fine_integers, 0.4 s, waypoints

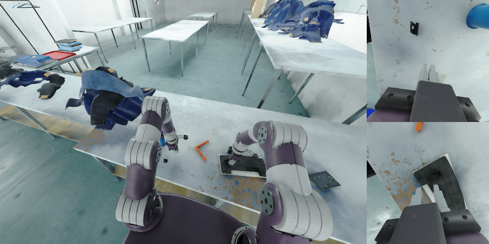R 462 -150 120, 0 0 -100, 100 -8 0, 30. L 444 216 76, 3 -15 -99, 98 19 0, 8. Base. Camera 21 25 835, 67 22 -71, 31 -95 0
46221,-14987,11968,-23060,-21301,-44,2999,44427,21580,7638,19178,23369,-1515,800,0,0,0

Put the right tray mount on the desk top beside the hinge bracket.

46214,-14946,11981,-23068,-21310,-33,2999,39201,27176,5174,18906,22477,-2414,1300,0,15,0
